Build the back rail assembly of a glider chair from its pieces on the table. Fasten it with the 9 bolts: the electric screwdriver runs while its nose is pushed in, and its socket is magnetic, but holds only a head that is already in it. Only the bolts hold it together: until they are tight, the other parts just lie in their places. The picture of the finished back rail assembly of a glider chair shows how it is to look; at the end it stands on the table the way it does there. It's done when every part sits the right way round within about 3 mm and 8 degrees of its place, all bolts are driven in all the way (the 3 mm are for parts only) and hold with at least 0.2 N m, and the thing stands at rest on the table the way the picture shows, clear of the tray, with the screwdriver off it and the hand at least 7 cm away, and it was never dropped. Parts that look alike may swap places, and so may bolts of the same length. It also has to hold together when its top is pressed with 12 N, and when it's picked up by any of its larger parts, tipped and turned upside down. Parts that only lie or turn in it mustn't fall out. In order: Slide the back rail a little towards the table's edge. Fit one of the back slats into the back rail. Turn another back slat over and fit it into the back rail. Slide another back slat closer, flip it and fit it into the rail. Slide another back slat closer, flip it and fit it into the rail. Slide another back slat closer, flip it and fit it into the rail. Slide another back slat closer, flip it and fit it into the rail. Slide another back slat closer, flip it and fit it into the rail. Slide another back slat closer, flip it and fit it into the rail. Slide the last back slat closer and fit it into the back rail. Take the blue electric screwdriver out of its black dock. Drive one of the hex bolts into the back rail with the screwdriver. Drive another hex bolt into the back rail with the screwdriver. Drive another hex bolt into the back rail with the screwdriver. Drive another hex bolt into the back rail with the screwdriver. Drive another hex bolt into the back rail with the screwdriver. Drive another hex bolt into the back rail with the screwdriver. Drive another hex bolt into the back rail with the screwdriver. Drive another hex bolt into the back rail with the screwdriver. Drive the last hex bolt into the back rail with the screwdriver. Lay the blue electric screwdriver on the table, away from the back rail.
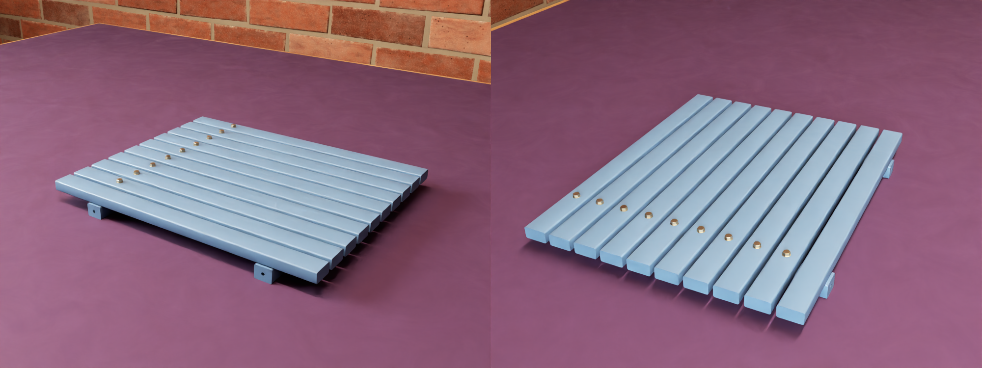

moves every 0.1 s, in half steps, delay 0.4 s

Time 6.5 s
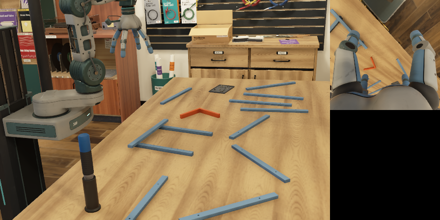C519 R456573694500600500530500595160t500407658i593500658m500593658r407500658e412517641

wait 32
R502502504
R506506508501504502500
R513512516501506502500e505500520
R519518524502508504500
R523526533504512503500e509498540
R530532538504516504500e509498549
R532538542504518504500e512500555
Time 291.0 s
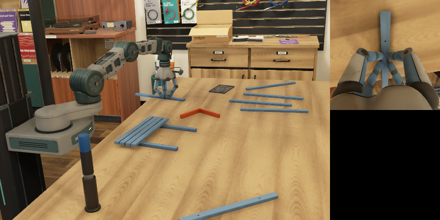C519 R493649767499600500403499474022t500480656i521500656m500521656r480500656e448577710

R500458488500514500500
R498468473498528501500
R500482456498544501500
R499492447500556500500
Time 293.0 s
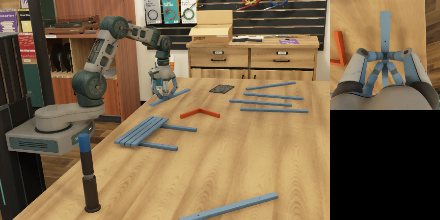C519 R492637719500600501495499600022t500480656i521500656m500521656r480500656e442545676

R499500436501570502500
R498500437501570502500
R498500434498570501500
R499500436498570501500
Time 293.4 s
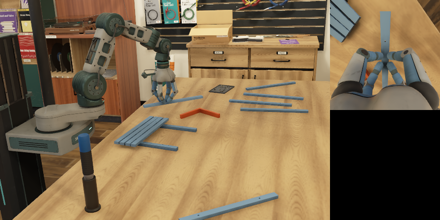C519 R491637705501600500545500589022t500480656i521500656m500521656r480500656e439541668

R499500438500570500500
R499498436500570500500
R499498436500570500500
R500500437500570500500
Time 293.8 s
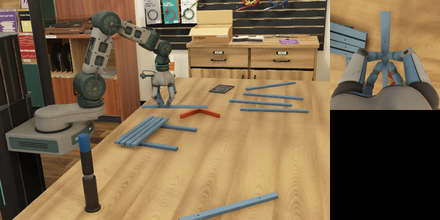C519 R491638692500600500583500555022t500480656i521500656m500521656r480500656e436538661

R499500436498570501500
R497498435498570501500
R497498435500570500500
R498498434500570500500
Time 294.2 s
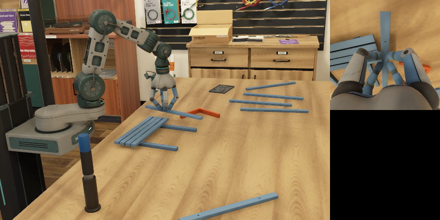C519 R491638679500600500600500506022t500480656i521500656m500521656r480500656e433536655

R499500436498568501500
R498500437498568501500
R498500441499562498500
R499500447499556498500
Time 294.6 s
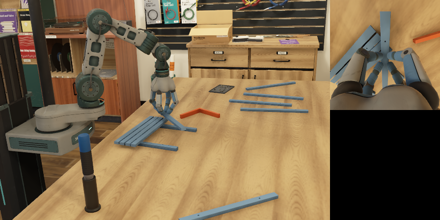C519 R490638665500600500590500456021t500480656i521500656m500521656r480500656e431535651

R499500459500546500500
R499500466498536501500
R499504475498526501500
R500510484500518500500
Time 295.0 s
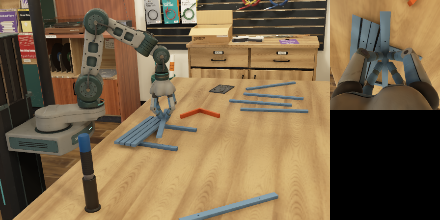C519 R490638652500600500559500419021t500480656i521500656m500521656r480500656e429535647

R500514488500510500500
R499512494499504498500
R499508498499502498500
R501506502
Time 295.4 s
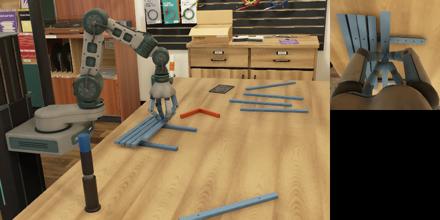C519 R490638645500600500537500407021t500480656i521500656m500521656r480500656e429534645

hold
hold
hold
hold
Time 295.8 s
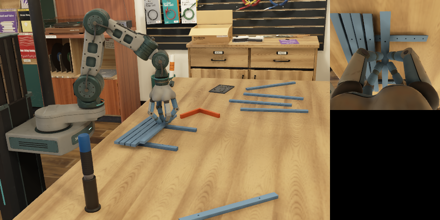C519 R490641644500600500534499406021t500480656i521500656m500521656r480500656e430535645

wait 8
R499500498501500502500
R496500500502500503500
R494502501505500504500
R492502502506500506500
R494502501506500506500
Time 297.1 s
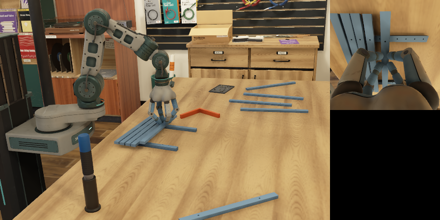C519 R490641645500600500534499406021t500480656i521500656m500521656r480500656e431535645

R494502501506502506500
R492502502506500506500
R495502503506500506500
R497502502
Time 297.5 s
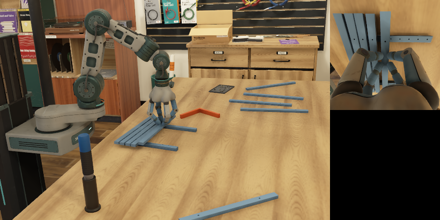C519 R489642645497600503534504406021t500480656i521500656m500521656r480500656e431535644

R498504501
R498504501501500502500
R498506501
hold
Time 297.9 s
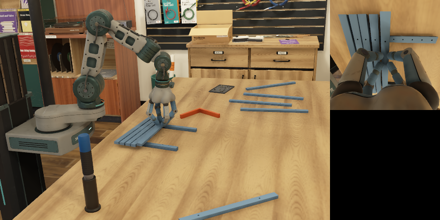C519 R487642646493600507533509406021t500480656i521500656m500521656r480500656e433535643

hold
R500500500
hold
hold
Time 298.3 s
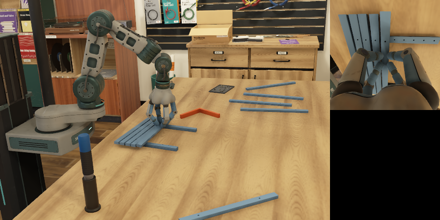C519 R487643646492599507533510406021t500480656i521500656m500521656r480500656e434536642

hold
Rt500507497i489500495m500488494r511500495
R500500500t500505498i491500496m500490495r508500496
R500502500i492500497m500492496r507500497
Rt500504498i494500497r506500497
R499502498t500503499i494500498m500494497r505500498
Ri495500498
Rm500495498r504500498
R500500500t500502499i496500498
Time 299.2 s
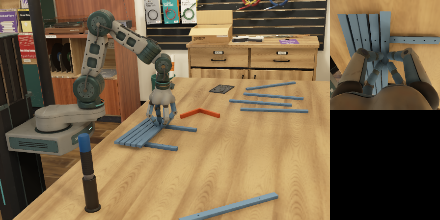C519 R487644646492599507533510406022t500480656i521500656m500521656r480500656e434536642

hold
hold
hold
Rr503500498
Rm500496498
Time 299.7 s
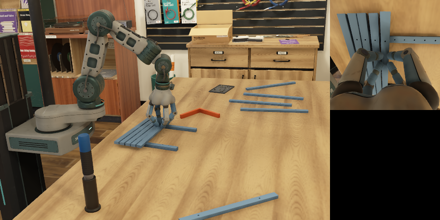C519 R487644646492599507533510406022t500480656i521500656m500521656r480500656e435536642

Ri497500499m500497499r502500499
Rt500501500i499500499m500498499r501500500
Rt500499500i500500499m500499500r500500501
Ri501500500m500501500r499500501
Rt500499500
Rt500498500i502500501m500502500r498500500
Rt500495501i505500502m500505501r495500501
Rt500492501i507500502m500507501r492500501
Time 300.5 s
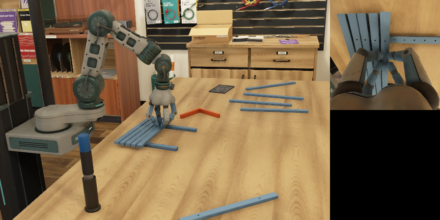C519 R487644646492599507533510406022t500480656i521500655m500521656r479500656e435536642

Ri507500501m500507501
hold
Rt500496500i504500500m500504500r496500500
Rm500503500
